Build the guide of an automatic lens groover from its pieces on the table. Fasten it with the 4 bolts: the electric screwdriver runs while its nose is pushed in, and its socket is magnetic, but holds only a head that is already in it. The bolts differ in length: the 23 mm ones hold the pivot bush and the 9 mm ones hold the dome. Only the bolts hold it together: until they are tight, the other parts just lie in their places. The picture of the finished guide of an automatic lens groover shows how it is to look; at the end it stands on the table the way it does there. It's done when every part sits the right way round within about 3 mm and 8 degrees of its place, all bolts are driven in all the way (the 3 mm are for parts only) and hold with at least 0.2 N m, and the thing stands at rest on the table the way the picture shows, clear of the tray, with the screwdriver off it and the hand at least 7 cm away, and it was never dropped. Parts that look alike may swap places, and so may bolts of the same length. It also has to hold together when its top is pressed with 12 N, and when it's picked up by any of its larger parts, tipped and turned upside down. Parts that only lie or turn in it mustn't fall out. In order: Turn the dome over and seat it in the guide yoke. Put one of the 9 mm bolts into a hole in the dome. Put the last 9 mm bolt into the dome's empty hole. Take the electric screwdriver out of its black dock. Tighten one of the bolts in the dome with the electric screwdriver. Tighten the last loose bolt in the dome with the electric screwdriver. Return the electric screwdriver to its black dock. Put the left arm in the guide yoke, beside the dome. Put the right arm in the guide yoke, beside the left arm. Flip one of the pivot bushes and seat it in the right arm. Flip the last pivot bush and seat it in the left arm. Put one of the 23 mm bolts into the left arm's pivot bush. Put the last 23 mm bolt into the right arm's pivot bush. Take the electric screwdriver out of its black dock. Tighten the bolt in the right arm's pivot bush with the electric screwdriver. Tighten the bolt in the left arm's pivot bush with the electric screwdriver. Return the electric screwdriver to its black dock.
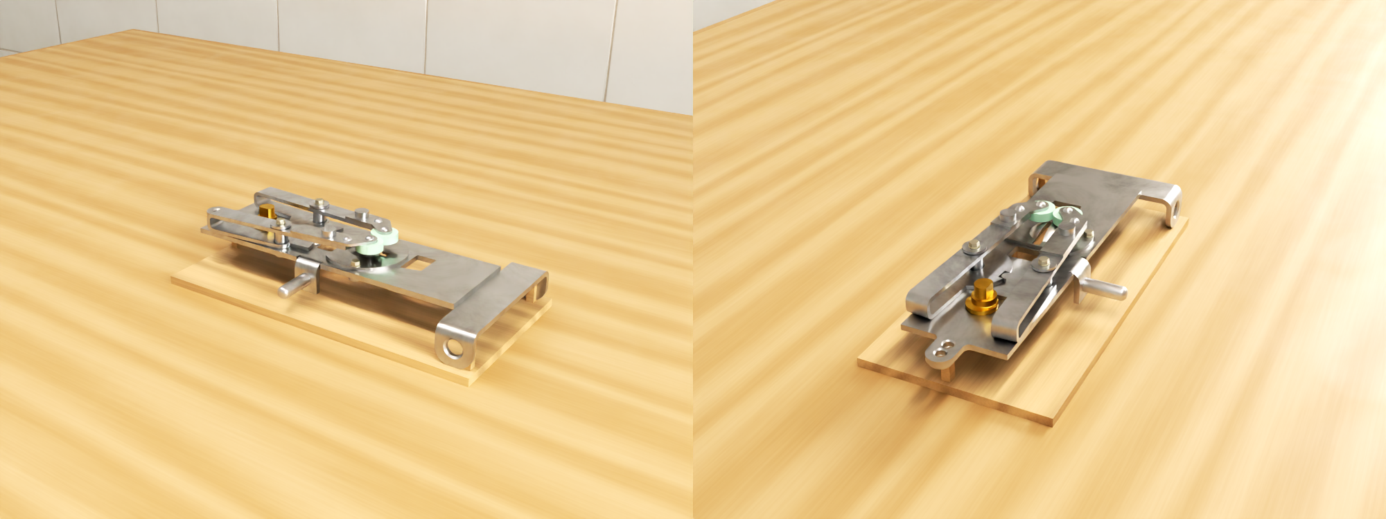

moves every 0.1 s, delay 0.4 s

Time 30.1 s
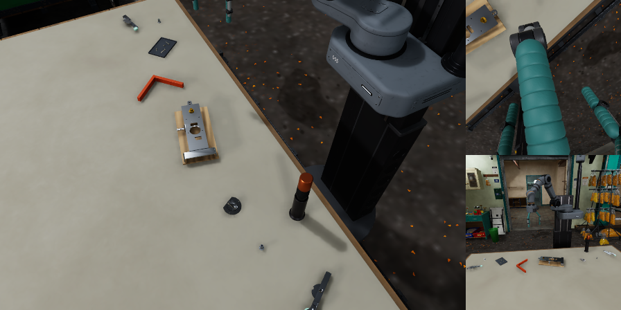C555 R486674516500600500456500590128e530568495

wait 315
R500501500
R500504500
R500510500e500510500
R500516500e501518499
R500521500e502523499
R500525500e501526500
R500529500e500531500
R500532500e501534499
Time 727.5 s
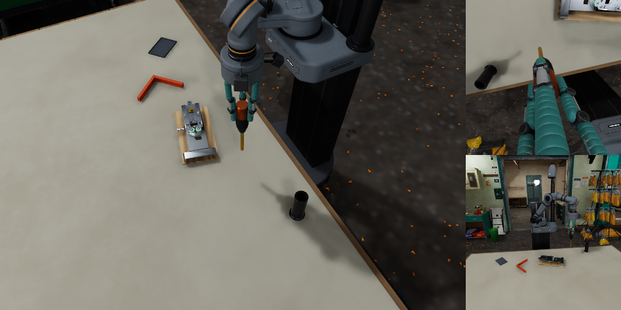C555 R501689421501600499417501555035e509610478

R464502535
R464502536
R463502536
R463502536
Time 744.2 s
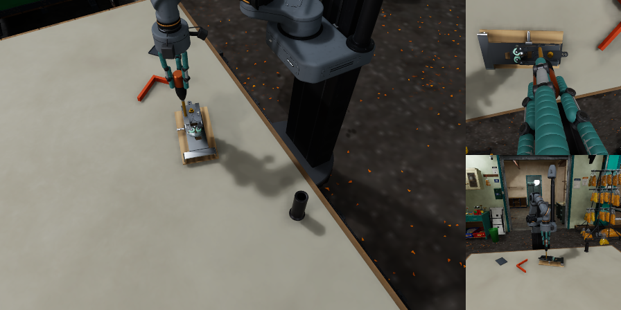C555 R454705467500600500417501555035e491607507

R500504500
hold
hold
R500504500
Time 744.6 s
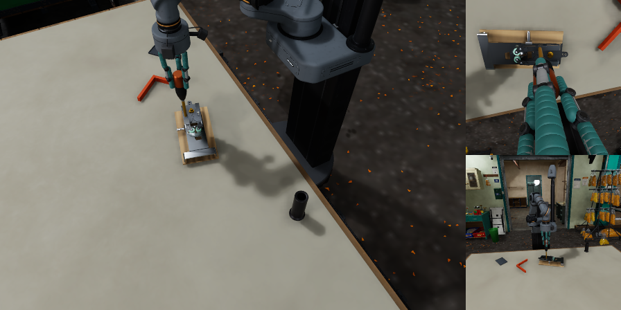C555 R454705467500600500417501555035e491607507

hold
hold
R500504500
hold
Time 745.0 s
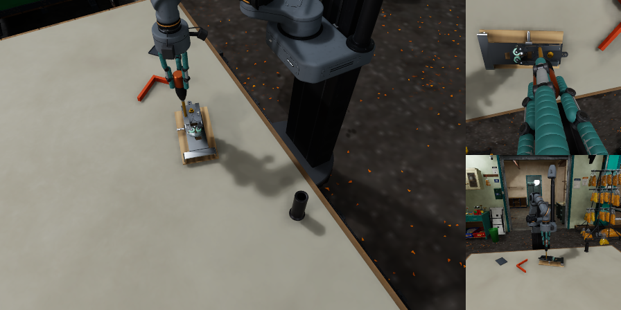C555 R454705467500600500417501555035e491607507

R500504500
hold
hold
R500504500
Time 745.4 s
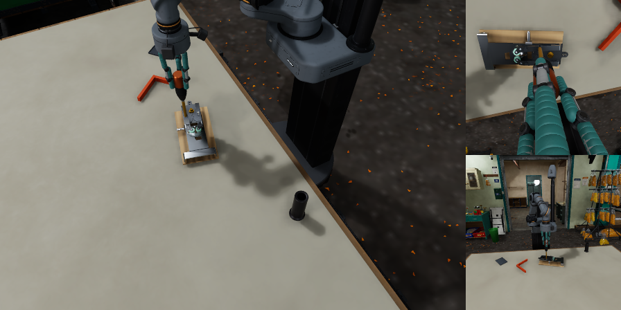C555 R454705467500600500417501555035e491607507

hold
hold
hold
hold
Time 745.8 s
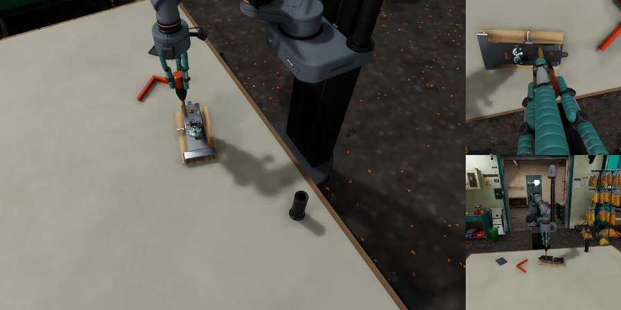C555 R454705467500600500417501555035e491607507

hold
hold
R500500500
R500494500e499491499
R500490500e498485498
R500489500
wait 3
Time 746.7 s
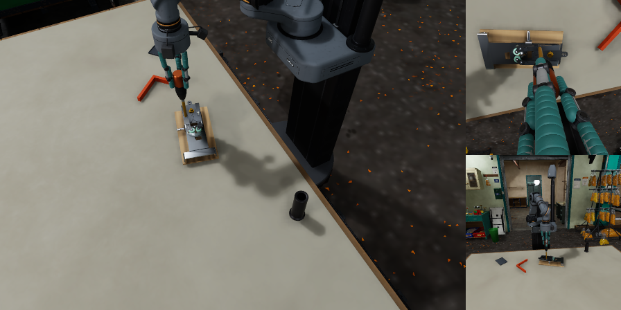C555 R454705467500600500417501555035e491606507

hold
hold
hold
hold
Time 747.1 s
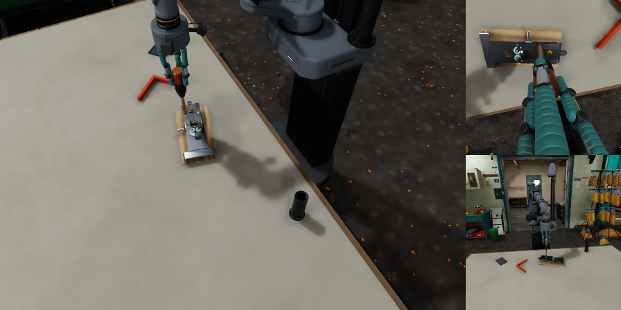C555 R454702467500600500417501555035e491603507

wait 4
R505495501
R514489503
R520489505
R521495505
R515500504
hold
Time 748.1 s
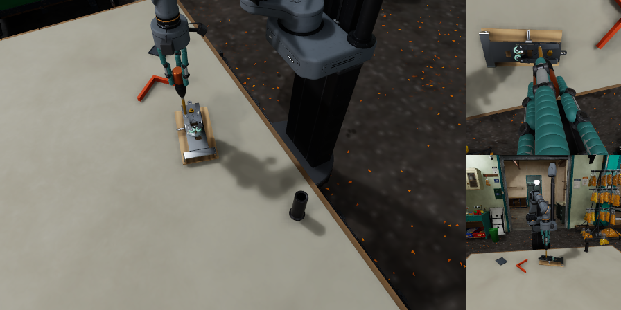C555 R455701467501600500417501556035e491603507

hold
R500499500
hold
hold
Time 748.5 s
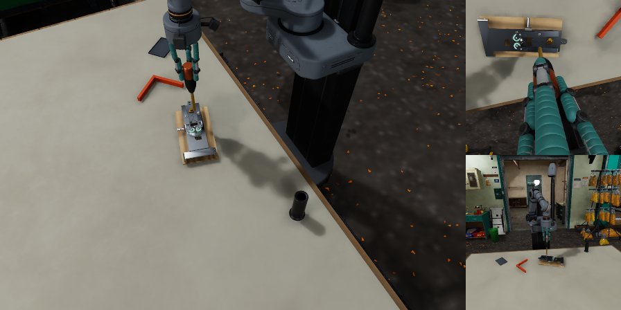C555 R463699469500600499417500555035e497599511

hold
hold
hold
hold
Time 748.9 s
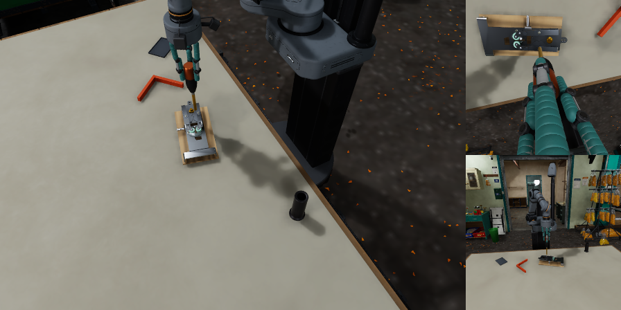C555 R463699470501600500417501556035e497599511

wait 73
R501500500
R503502500
R505503501
R506504501
R504504501
R502503500
R501501500
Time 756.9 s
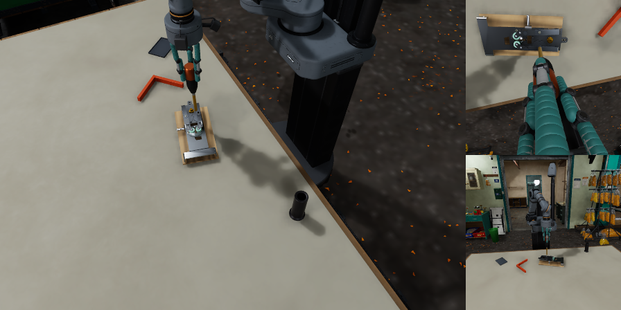C555 R464699469500600500417501556035e497599511

hold
hold
hold
hold
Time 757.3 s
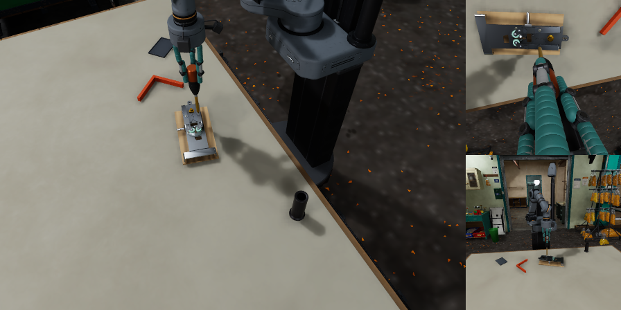C555 R465702470501600500417501556035e497600511

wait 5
R500500500
R500503500
R500505500
R500499500
hold
hold
hold
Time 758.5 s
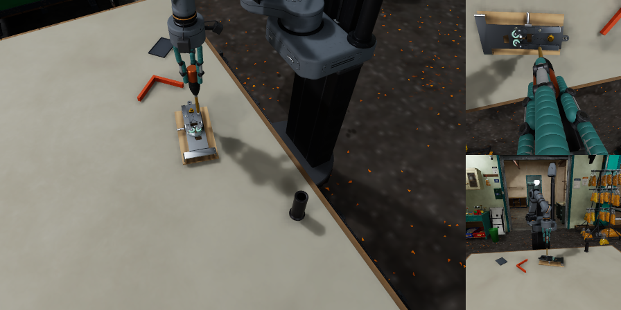C555 R465702470500600500417501556035e497600511

hold
hold
hold
R500501500
